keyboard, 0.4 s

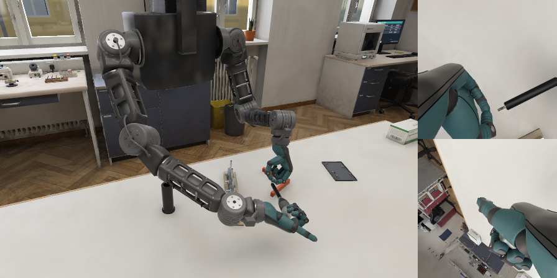R 291 503 562, 86 -49 12, 51 86 -10, 0, tips 65 96 80, 22 33 66, 5 31 60, -11 32 64. L 224 571 771, -62 71 -34, -76 -64 5, 0, tips 18 -39 106, 19 -52 108, 7 -44 70, -10 -41 63. Base. Camera 685, 1 46 89, 100 -1 0

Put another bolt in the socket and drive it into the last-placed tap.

R> a19 r31 w37 k7 q4 l4 L> a5 r5 w20 k3 e14 l2 thumb 0 4 1 index -1 -6 0 middle 0 0 2 ring 0 1 2
